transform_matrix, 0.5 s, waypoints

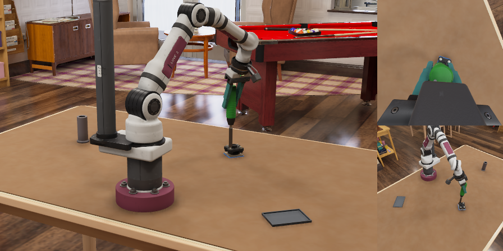R 476 -54 191, 17 30 -94, 86 -50 0, 32. Camera -1351 -843 701, 85 44 -28, 46 -89 1
matrix: 0.472 0.865 0.171 0.476 0.811 -0.502 0.301 -0.054 0.346 -0.003 -0.938 0.191; gripper: 0.032

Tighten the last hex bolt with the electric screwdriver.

matrix: 0.472 0.865 0.170 0.476 0.812 -0.502 0.300 -0.054 0.344 -0.003 -0.939 0.183; gripper: 0.000
